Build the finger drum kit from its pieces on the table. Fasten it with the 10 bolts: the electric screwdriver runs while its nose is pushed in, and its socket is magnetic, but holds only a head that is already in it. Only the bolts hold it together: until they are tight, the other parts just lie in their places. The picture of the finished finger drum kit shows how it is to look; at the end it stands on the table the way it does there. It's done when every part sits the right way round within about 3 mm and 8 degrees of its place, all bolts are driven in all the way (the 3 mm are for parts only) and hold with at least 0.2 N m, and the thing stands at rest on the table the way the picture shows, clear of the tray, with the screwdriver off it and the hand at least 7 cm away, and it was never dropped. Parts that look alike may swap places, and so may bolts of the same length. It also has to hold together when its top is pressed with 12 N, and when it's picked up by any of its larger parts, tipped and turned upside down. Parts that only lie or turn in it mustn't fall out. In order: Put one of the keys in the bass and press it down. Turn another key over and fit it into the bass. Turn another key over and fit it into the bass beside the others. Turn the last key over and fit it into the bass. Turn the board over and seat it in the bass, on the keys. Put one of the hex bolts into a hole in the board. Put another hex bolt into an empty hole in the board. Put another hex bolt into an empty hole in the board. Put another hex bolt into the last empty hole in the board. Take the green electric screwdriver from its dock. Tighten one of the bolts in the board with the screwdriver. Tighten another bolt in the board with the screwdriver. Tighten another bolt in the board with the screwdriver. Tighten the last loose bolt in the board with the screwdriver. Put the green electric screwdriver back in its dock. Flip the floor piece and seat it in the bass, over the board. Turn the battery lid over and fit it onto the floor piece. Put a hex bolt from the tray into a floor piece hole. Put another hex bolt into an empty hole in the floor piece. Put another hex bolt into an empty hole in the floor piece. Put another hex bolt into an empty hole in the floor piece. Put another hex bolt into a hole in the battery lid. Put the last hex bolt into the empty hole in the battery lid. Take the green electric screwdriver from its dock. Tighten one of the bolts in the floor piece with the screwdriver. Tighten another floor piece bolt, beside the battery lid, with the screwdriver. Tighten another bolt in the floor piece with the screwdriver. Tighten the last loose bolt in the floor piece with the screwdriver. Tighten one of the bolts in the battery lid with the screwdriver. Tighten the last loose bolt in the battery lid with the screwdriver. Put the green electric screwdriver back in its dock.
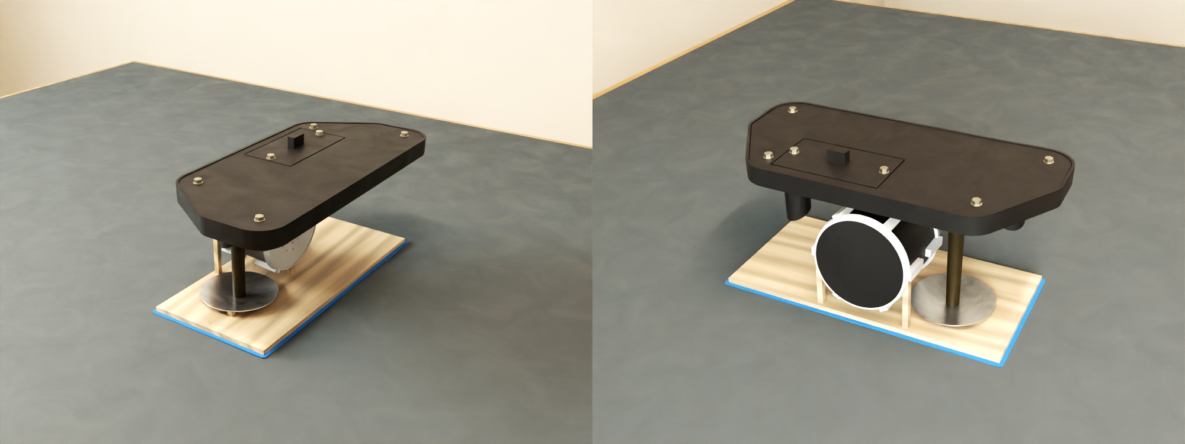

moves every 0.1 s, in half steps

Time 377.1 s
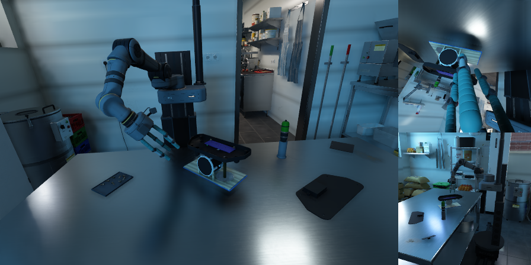C522 R461592432559578519420559505056e428491457

R394520500492502534500
R394520498492502534500
R394520498492502534500
R396518498492502532500
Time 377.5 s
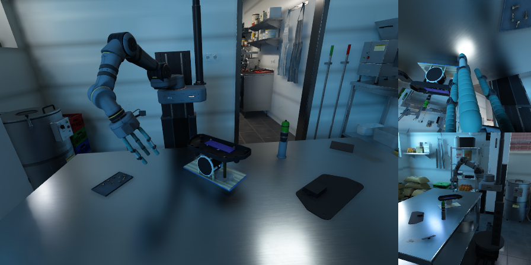C522 R438596432538592513407538504056e423485461

R396520500492504530500
R396520498491504528500
R396522500491504526500
R396524498491506526500
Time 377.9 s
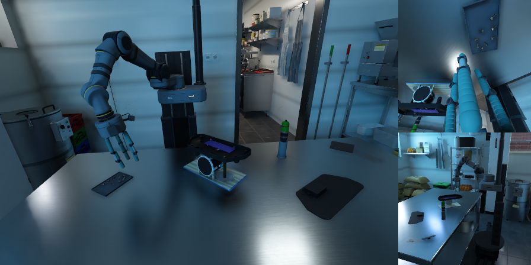C522 R415600432519598505402518506056e417484464

R402530499492506524500
R408536499494506522500
R427540500495504517500
R445542500498502513500
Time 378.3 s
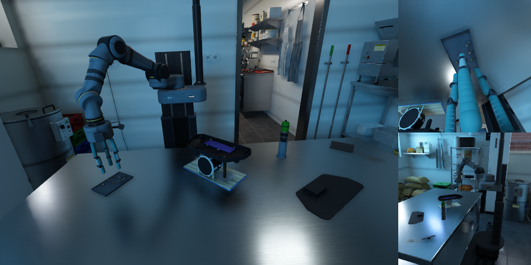C522 R395608432504600500401504509056e411489465

R469542500500500508500
R491538498
R502522498
hold
